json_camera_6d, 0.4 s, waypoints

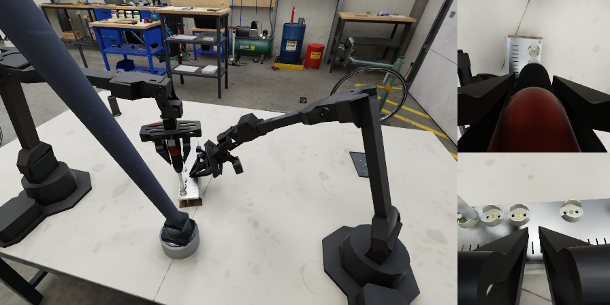R -117 72 763, -70 62 35, -14 -60 79, 9. L -143 19 642, 2 80 60, -99 10 -10, 34. Camera 571, 1 -80 -60
{"right": {"position": [-0.117, 0.072, 0.763], "rotation": [-0.697, -0.507, -0.506, -0.139, -0.598, 0.790], "gripper": 0.009}, "left": {"position": [-0.143, 0.019, 0.642], "rotation": [0.137, 0.592, -0.794, -0.990, 0.097, -0.098], "gripper": 0.034}}

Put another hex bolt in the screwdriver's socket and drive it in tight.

{"right": {"position": [-0.117, 0.072, 0.763], "rotation": [-0.696, -0.508, -0.508, -0.138, -0.599, 0.789], "gripper": 0.009}, "left": {"position": [-0.142, 0.022, 0.644], "rotation": [0.136, 0.593, -0.794, -0.991, 0.095, -0.099], "gripper": 0.024}}
